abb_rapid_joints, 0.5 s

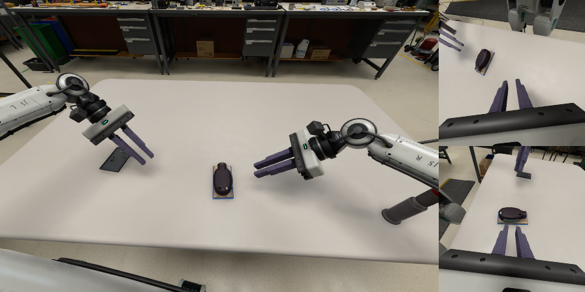R joints 69 45 -81 94 -64 55 -61, 465 -44 97, -7 74 -67, 100 9 0, 20. L joints 64 70 -68 86 -62 85 -126, 432 320 105, -11 -58 -81, -69 63 -35, 22. Torso joints 319. Base. Head 12 47. Camera 148 16 528, 67 14 -73, 20 -98 0
T_ROB_R: MoveAbsJ [69.1,44.6,-81.3,93.7,-64.3,55.2,-61.3], vmax, fine, tool0;
T_ROB_R: g_MoveTo 20.5;
T_ROB_L: MoveAbsJ [64.1,69.5,-68.3,85.5,-62.4,85.1,-126.2], vmax, fine, tool0;
T_ROB_L: g_MoveTo 22.1;
Set_torso [319.3];
Set_base [0.0,0.0,0.0];
Set_head [11.8,47.2];

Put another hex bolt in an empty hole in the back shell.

T_ROB_L: MoveAbsJ [67.2,72.1,-68.7,83.5,-82.8,89.3,-145.4], vmax, fine, tool0;
